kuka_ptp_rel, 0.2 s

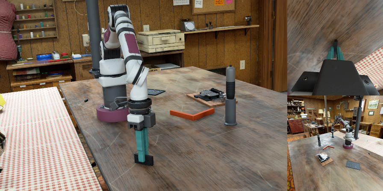R joints 95 57 73 -15 58 -61, -44 -500 24, 0 0 -100, -76 -65 0, 9. Camera -315 -1402 450, 29 92 -25, 95 -32 -7

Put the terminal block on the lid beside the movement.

PTP_REL {A1 -0.49, A2 -1.36, A3 0.98, A4 -0.15, A5 0.47, A6 1.35}
GRIP(6.4)
